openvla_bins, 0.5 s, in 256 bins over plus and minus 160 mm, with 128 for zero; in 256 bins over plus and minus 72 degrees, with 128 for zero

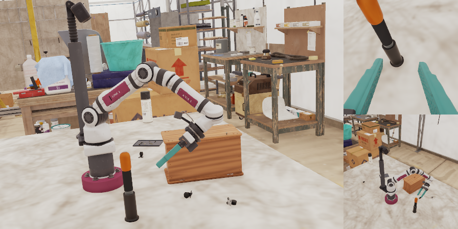R -38 163 1286, -74 67 -3, 1 6 100, 55. Camera 608, -8 -97 -22

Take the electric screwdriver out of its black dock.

85 152 101 150 110 141 165
